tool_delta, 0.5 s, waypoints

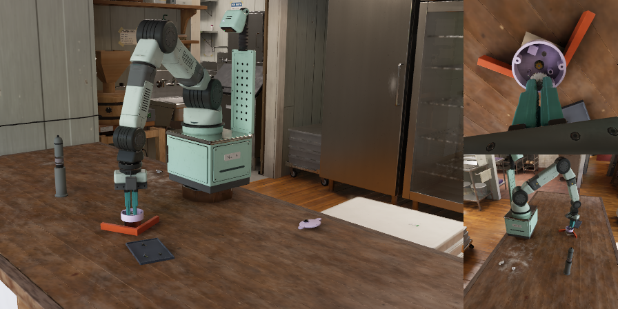R -296 527 1498, -1 100 1, 98 0 21, 8. Camera 597, 0 23 97, 100 -1 0

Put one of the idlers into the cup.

R500500502500499500492
